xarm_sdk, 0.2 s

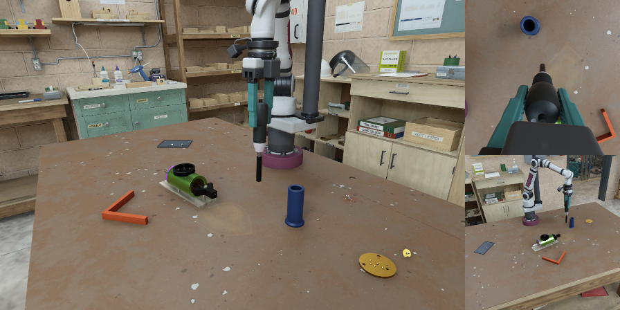R 293 259 255, 2 -2 -100, 99 17 2, 37. Camera 679 774 408, -48 -80 -35, -85 52 -3
arm.set_servo_cartesian([292.8, 259.5, 255.2, 179.1, 1.2, 99.9])
arm.set_gripper_position(397)

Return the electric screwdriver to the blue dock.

arm.set_servo_cartesian([264.6, 303.4, 260.2, 179.6, 0.6, 105.9])
arm.set_gripper_position(290)
